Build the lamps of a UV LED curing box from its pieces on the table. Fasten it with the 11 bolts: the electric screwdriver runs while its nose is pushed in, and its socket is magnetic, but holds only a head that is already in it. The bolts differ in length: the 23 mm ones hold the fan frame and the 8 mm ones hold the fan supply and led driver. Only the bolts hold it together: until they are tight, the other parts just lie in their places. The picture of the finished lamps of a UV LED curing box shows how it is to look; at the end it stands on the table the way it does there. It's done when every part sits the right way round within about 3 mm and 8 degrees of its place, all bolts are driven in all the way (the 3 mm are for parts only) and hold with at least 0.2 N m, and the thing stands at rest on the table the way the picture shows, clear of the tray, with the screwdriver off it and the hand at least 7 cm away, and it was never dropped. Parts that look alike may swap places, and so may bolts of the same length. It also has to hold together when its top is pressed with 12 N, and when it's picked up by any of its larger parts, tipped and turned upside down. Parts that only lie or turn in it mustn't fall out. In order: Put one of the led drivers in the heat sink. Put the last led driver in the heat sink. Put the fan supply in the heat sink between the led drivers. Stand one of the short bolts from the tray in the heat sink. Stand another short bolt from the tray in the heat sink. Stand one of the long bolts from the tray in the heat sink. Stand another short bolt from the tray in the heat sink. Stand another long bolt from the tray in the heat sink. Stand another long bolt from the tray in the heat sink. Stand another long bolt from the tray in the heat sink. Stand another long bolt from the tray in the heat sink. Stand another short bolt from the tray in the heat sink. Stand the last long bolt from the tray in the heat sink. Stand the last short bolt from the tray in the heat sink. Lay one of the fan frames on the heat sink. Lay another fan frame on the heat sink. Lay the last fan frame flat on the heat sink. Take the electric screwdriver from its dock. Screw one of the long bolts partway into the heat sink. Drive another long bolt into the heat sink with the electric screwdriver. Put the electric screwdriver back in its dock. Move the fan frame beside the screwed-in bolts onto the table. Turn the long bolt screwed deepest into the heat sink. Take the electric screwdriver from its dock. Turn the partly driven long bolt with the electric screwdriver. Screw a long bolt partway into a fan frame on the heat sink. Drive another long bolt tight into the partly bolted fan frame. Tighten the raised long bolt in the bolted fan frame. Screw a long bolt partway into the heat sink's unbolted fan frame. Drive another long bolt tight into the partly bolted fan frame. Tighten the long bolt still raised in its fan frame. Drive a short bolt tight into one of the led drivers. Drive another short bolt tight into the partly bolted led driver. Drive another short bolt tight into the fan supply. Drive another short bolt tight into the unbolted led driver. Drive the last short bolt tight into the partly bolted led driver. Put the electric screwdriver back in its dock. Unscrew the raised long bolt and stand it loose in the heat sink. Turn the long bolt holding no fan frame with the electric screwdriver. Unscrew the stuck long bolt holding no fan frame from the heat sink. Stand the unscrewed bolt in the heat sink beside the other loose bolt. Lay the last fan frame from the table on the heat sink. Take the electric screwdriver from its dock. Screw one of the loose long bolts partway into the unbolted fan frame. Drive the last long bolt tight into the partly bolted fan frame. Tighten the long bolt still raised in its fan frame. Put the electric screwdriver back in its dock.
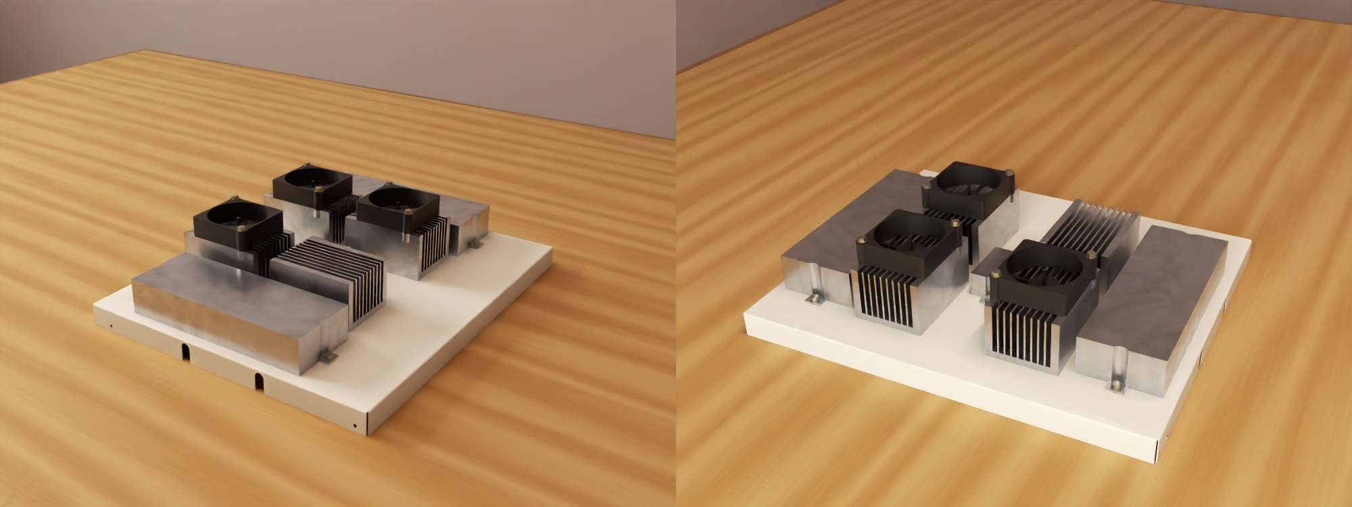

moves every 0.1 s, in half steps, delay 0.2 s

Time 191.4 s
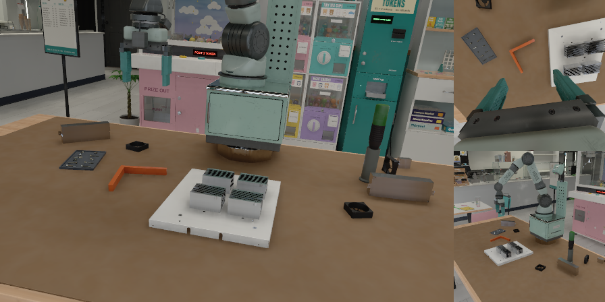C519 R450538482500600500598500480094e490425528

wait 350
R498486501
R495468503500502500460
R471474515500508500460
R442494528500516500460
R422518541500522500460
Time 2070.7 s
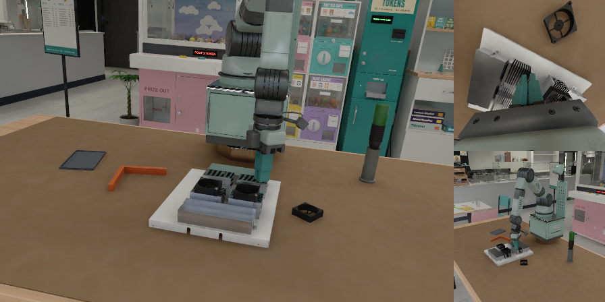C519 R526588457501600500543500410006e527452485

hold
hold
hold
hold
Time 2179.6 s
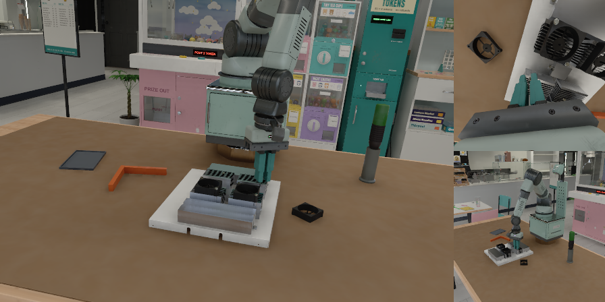C519 R527588457500600500405500468010e542455487

hold
hold
hold
hold
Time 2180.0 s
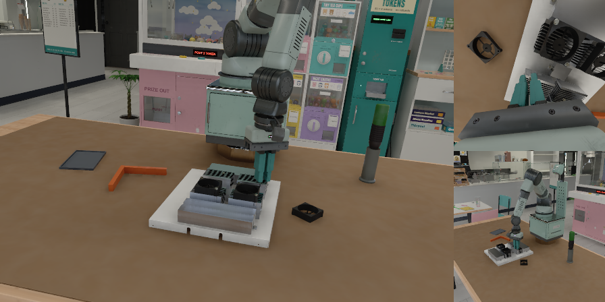C519 R526588456500600500405500468010e542455487

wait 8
R497500499
R496498501500500500490
hold
hold
hold
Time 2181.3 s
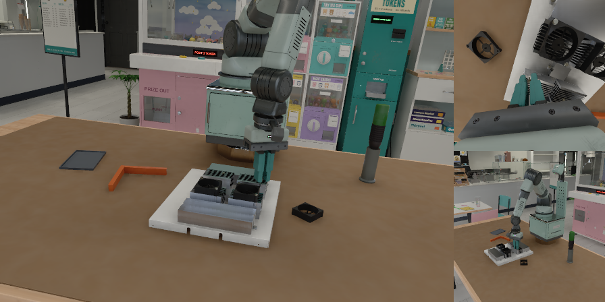C519 R526587457500600500405500468007e542454487

R500500500500496500500
R500500500500484500500
R500500500500468500500
R500500500500450500500
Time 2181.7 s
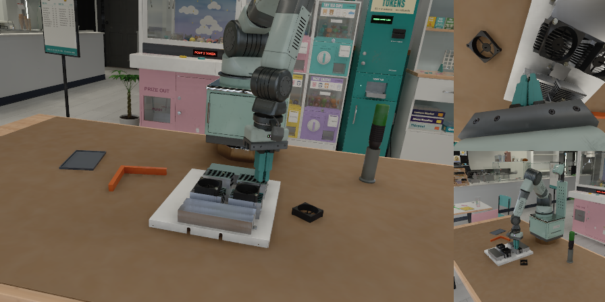C519 R526587457500600500406500466006e541454487

R499500498500432500500
R499498498500416500500
R499498498500406500500
R497498499500398500500
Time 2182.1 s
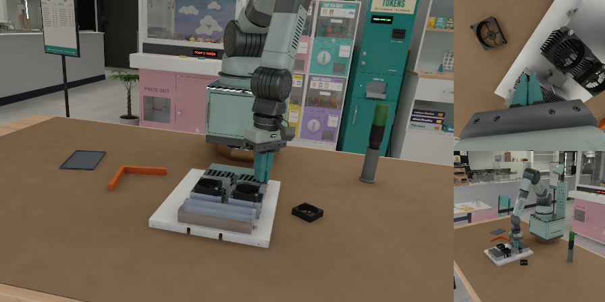C519 R526587457500600500427500432006e537453486

R498500501500396500500
R498500501500398500500
R498500501500398500500
R497500499500396500500
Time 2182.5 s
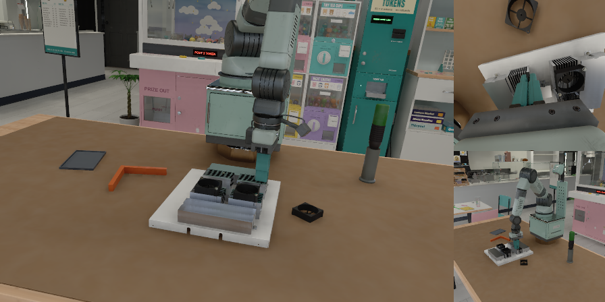C519 R526587457501600500490500401006e530452485

R497500499501396502500
R498498501499398503500
R498498501498396501500
R497498499500396500500
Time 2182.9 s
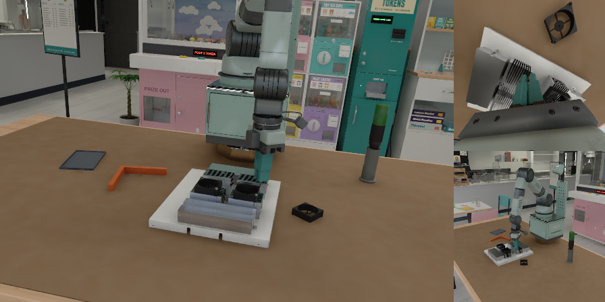C519 R526587456500600500560500420006e525452484

R497500499501398502500
R497500499500396500500
R497500499500396500500
R497500499500398500500
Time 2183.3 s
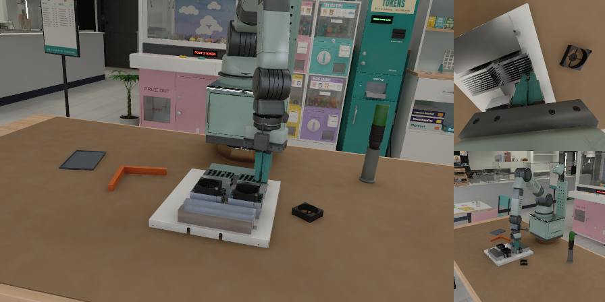C519 R526587456500600500598500481006e519452484

R497500499499396503500
R497500499498396501500e466504496
R497500499500398500500
R496500501500396500500
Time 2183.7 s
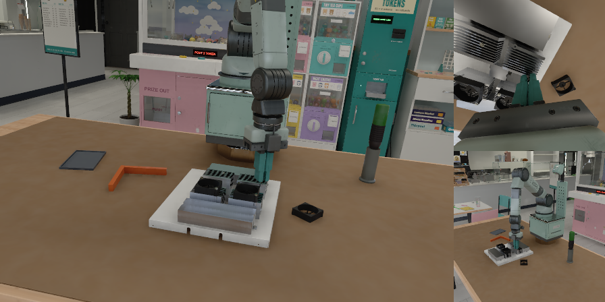C519 R526587456500600500585500552006e513452483

R496500501499396503500
R496500501499398503500
R496500501501400502500
R496500501501398502500
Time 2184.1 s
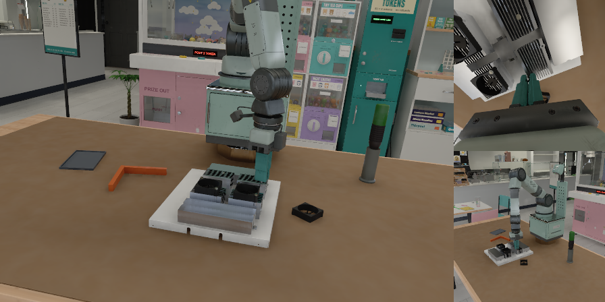C519 R526587456500600500527500596006e505454482

R496500501501396502500
R494500499498396501500
R494500499498398501500
R496500498499396503500
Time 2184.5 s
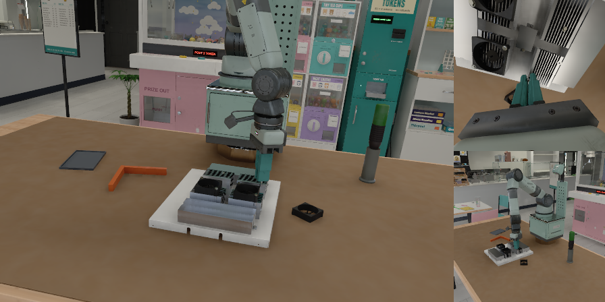C519 R526587457500600500456500590006e496457482

R496500498499396503500
R496500498500398500500
R496500498500402500500
R496500498498414501500
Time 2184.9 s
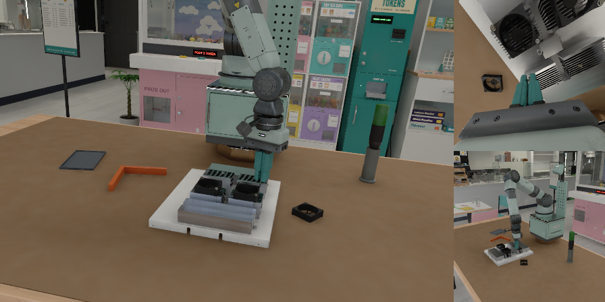C519 R526587457500600500407500536006e489460482

R496500498498426501500
R497500499498436501500
R497500499499448503500e481512501
R497500499501470502500
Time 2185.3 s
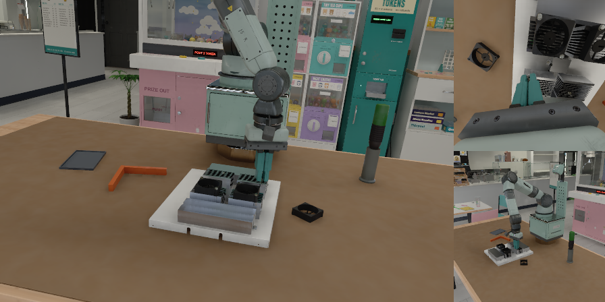C519 R526587457500600500403500477006e484463482

R497500499500490500500
hold
hold
hold
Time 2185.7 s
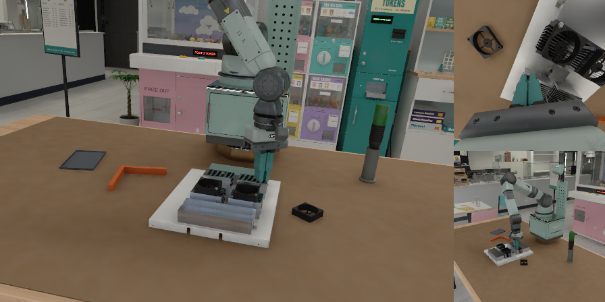C519 R526587457500600500409500458006e482464482

hold
hold
hold
hold
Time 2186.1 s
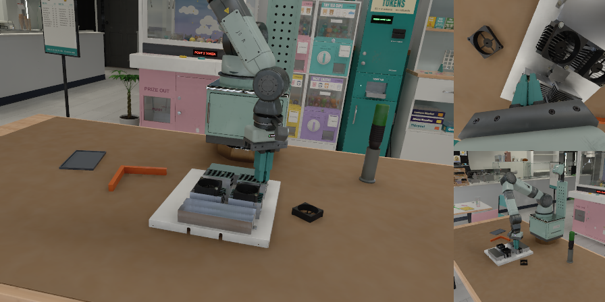C519 R526587457500600500409500458006e482464482

R497500499501502502514
R497500499501502502505
hold
R498500501
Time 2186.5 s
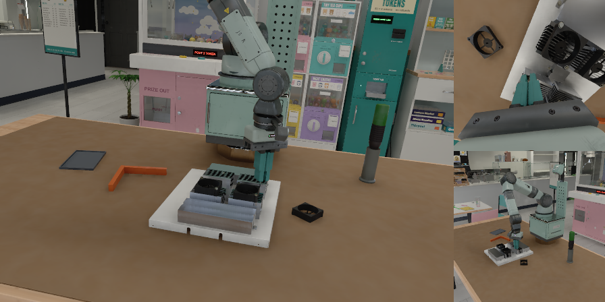C519 R526587456500600500409500458012e482464482

hold
hold
R500500500500506500500
R500500500500518500500
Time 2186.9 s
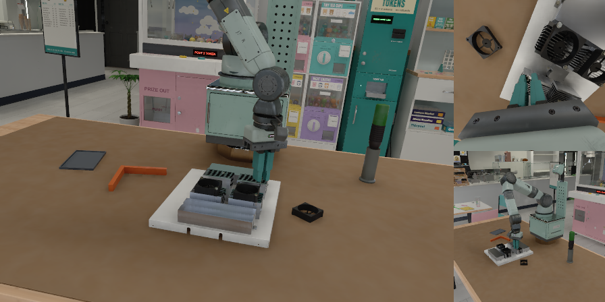C519 R526587456500600500409500459011e482464482

R498500501500534500500
R499500503500552500500
R501500502500568500500
R500500500500584500500
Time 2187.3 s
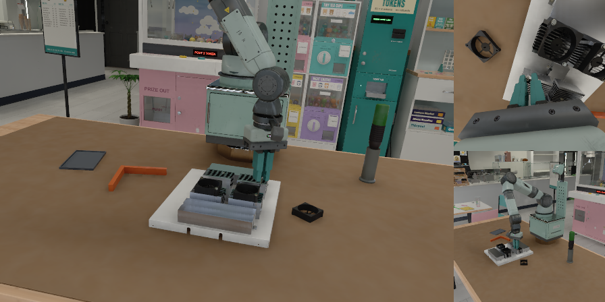C519 R525587457500600500403500475012e484463482

R500500500500598500500
R499500498500602500500
R500500500500604500500
R501500497501604502500
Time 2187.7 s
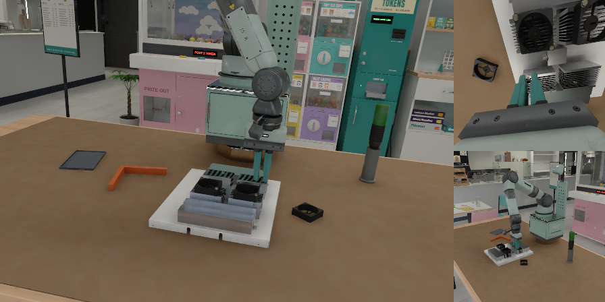C519 R526587457500600500407500536011e490459482

R502500499501602502500
R500500500500604500500
R499500503500604500500
R500500500500602500500
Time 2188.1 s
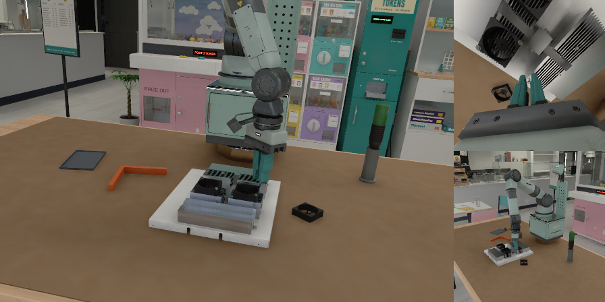C519 R526587456500600500456500590011e498456482

R500500500500602500500
R500500500500604500500
R500500500500604500500
R500500500500602500500
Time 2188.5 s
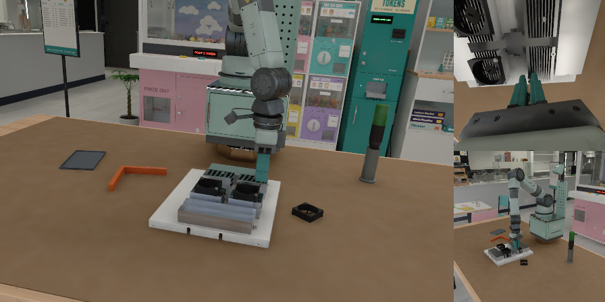C519 R526587457500600500528500596011e507453483

R500500500500602500500
R500500500500602500500
R500500500500602500500
R500500500500602500500
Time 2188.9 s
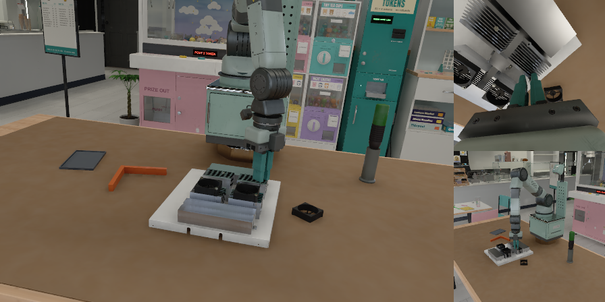C519 R526587457500600500585500552011e514452483

R500500500502602499500
R500500500502602499500
R500500500500602500500
R500500500500604500500
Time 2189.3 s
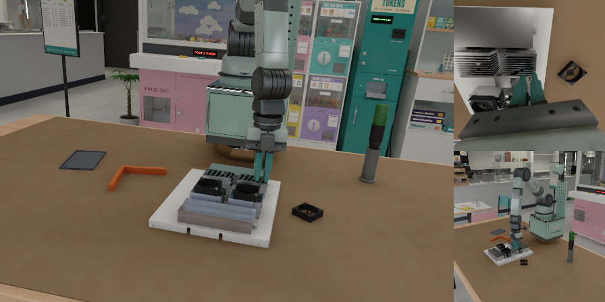C519 R526587457500600500598500482011e519452484

R500500500500604500500
R500500500500602500500
R500500500500602500500e524500503
R498500501500602500500
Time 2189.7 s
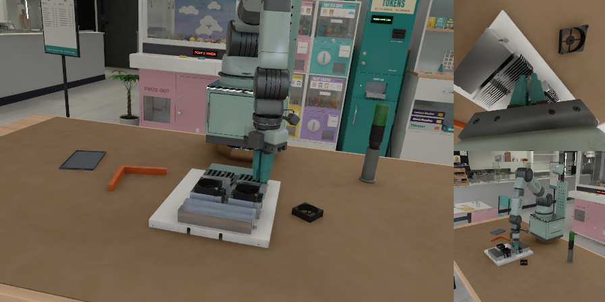C519 R526587457501600500560500420011e526452485

R498500501500602500500
R500500500500602500500
R500500500500604500500
R500500500500604500500
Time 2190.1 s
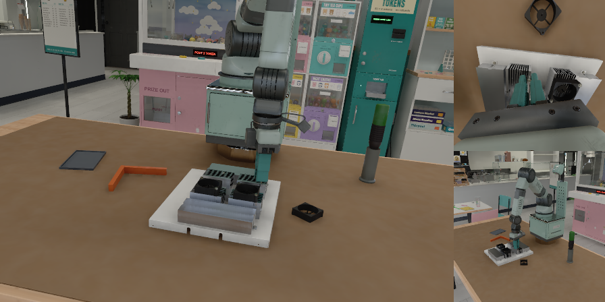C519 R526587457500600500491500400011e531452485

R500500500500596500500
R500500500500584500500e528506505
R500498500500572500500
R500498500500564500500
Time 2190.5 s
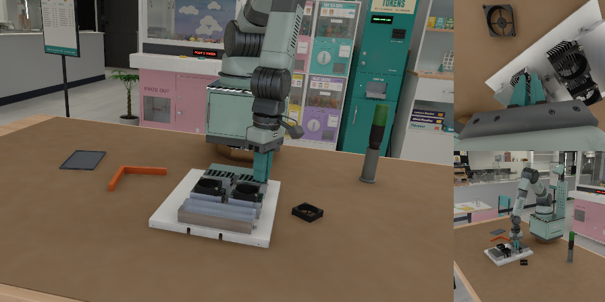C519 R526587457500600500427500432011e538453486

R500500500500550500500
R500500500500528500500
hold
hold
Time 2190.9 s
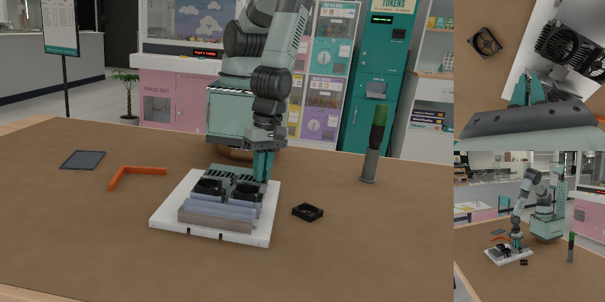C519 R526587457500600500406500467011e542454487

hold
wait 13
R500502500
R500502500500500500489
hold
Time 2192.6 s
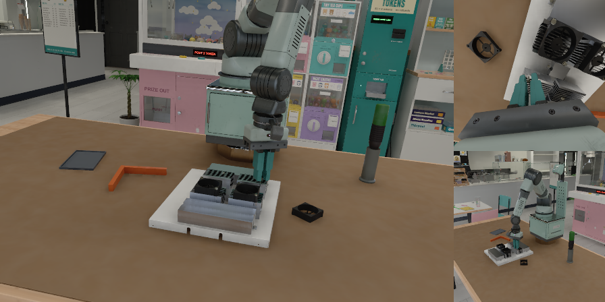C519 R526587457500600499405500468011e542454487

hold
hold
R499500498501496502500
R499500498501484502500
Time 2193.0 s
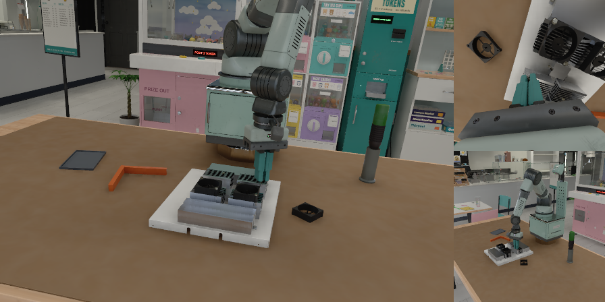C519 R526587457501600500405500468006e542454487

R499500498500468500500
R500500500497450499500
R500500500498432501500
R500500500500414500500
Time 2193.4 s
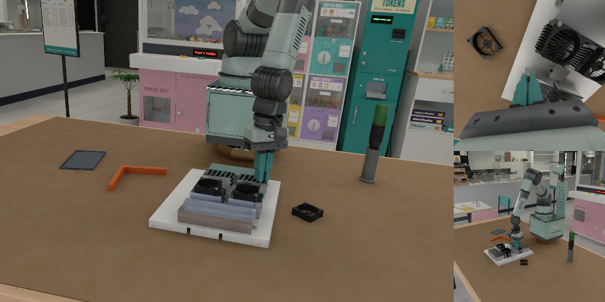C519 R526587457501600500411501454006e540454487

R500500500502404499500
R500500500500398500500
R500500500500398500500
R500500500500398500500
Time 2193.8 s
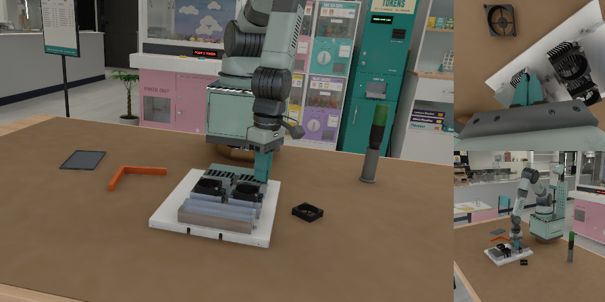C519 R526587457500600500455500410006e533452486

R500500500500398500500
R501500502500398500500
R500500500500398500500
R500500500500396500500
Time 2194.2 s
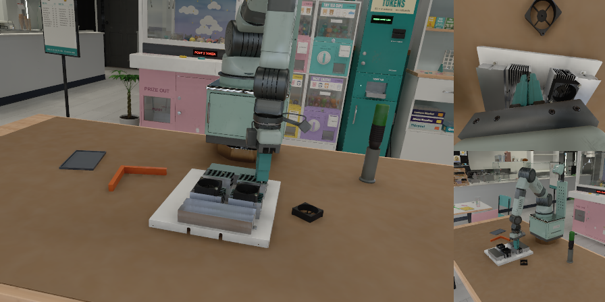C519 R526587457500600500527499404006e527452485

R500502500503398501500
R500502500501398502500
R498500501500398500500
R498500501500398500500e461502495
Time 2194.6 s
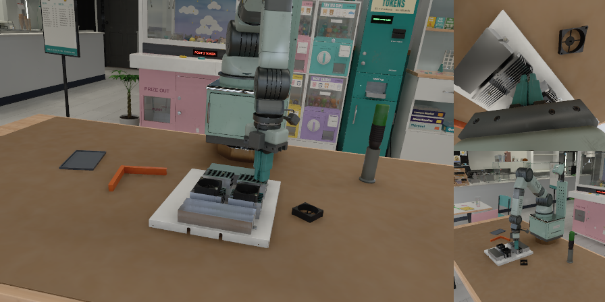C519 R526587456500600500585500447006e522452484

R498500501500398500500
R498500501500398500500
R498500501500398500500
R498500501501398502500
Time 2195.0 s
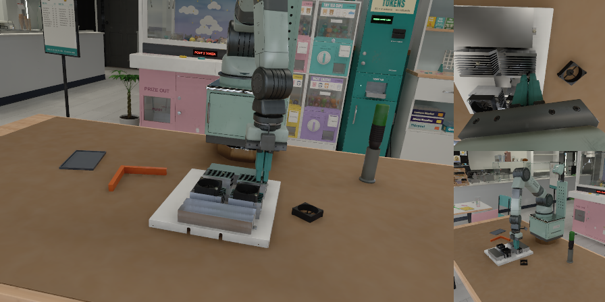C519 R526587456500600500598500519006e514452483

R498500501501396502500
R498500501501398502500
R497500502500398500500
R497500502500396500500
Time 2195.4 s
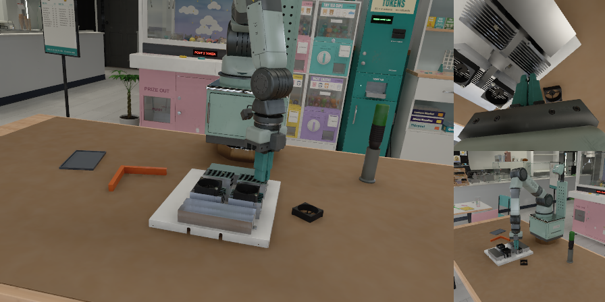C519 R526587456500600500561500579006e508453483

R497500502501398502500
R497500499501398502500
R497500499501396502500
R497500499500398500500
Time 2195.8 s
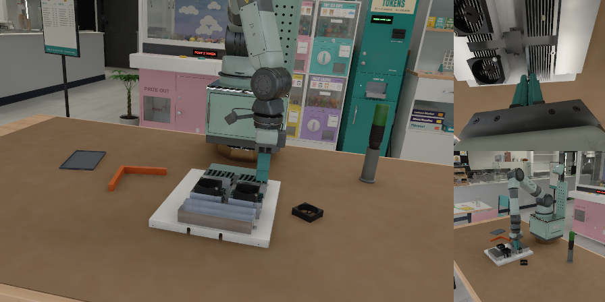C519 R526587457500600500491500600006e499456482

R497500499498398501500
R497500499498398501500
R497500499499396503500
R497502499501396502500
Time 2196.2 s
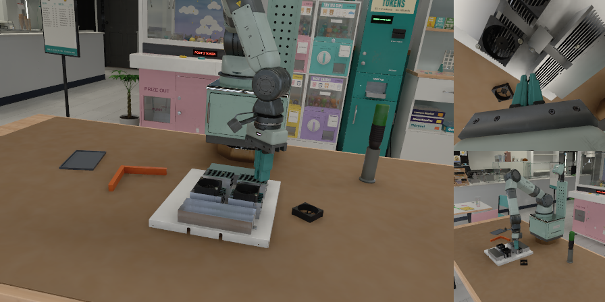C519 R526587457500600500427500568006e492459482

R497502499500402500500
R497502499500416500500
R497502499500426500500
R497500499500434500500
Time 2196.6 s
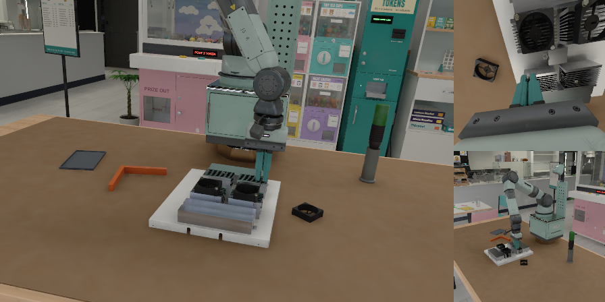C519 R526587457500600500400500503006e486462482

R497500499500444500500
R497500499501470502500
R497500499501490502500
hold
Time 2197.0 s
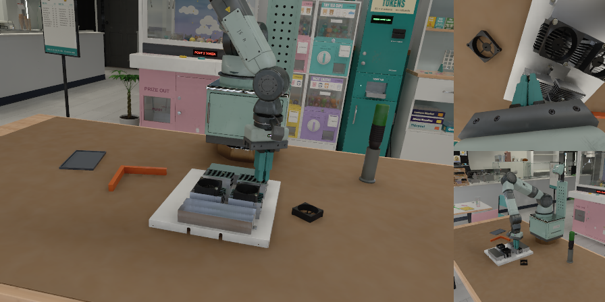C519 R526587457500600500408500460006e482464482

hold
hold
hold
hold
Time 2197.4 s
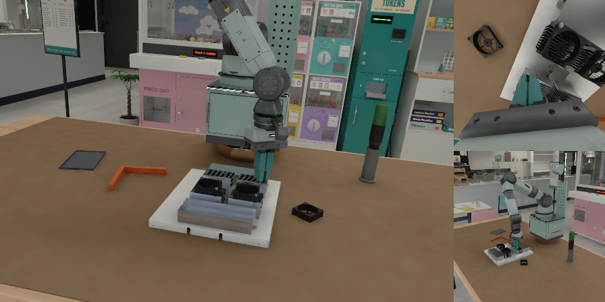C519 R526587457500600500409500458006e482464482

hold
hold
R497500499498502501514
R497500499498502501505
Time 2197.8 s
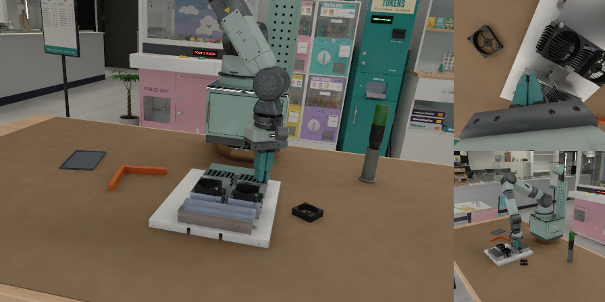C519 R526587457500600500409500458006e482464482

hold
hold
hold
hold
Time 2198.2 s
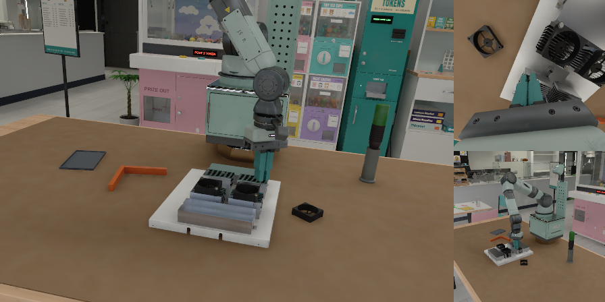C519 R526587457500600499409500458006e483464482

hold
hold
R500500500500506500500
R500500500502518499500
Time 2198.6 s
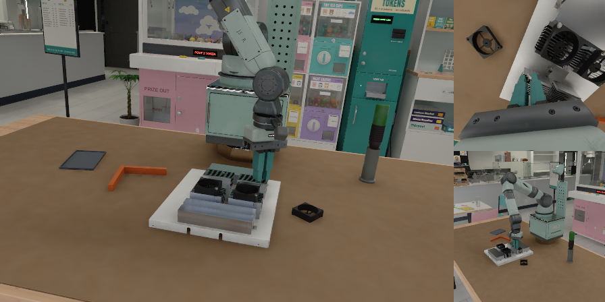C519 R526587456500600499409499458011e483464482

R501500502502532499500
R503500501500550500500e511496498
R502502499500566500500
R500502500500586500500
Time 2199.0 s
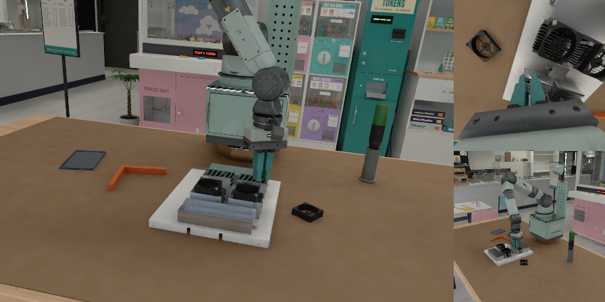C519 R526587457500600500404500473011e484463482

R498500501501598502500
R501500502500602500500
R500500500500602500500
R500500500500602500500
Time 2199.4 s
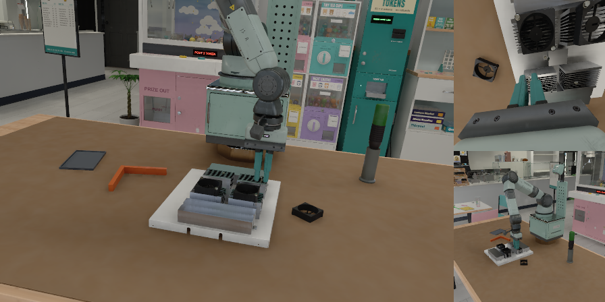C519 R526587457499600500406499535011e490460482

R499500498500602500500
R500500500500604500500
R500500500500602500500
R500500500500604500500
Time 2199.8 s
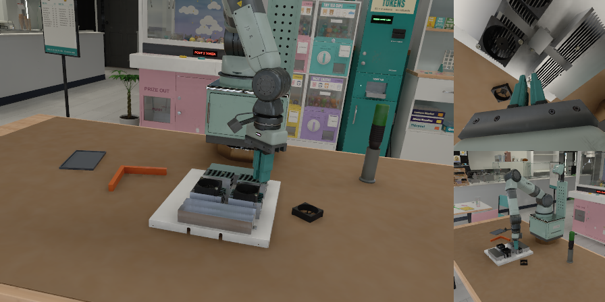C519 R526587456500600500454500589011e498456482

R500498500500602500500
R500498500500602500500
R498500501500600500500
R500500500500602500500
